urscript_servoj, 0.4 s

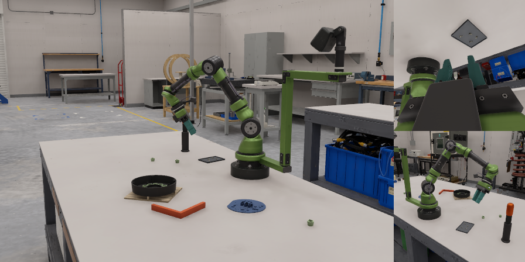R joints 30 28 -33 98 -35 100 -69, 143 -309 156, -48 22 -85, -40 -92 -1, 33. Camera 932 1552 513, -39 -90 -17, -92 40 0
servoj([0.5291, 0.4936, -0.5682, 1.7027, -0.6188, 1.7521, -1.2056])
rq_move(166)

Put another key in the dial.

servoj([0.5558, 0.4975, -0.4975, 1.7647, -0.4527, 1.4873, -1.2069])
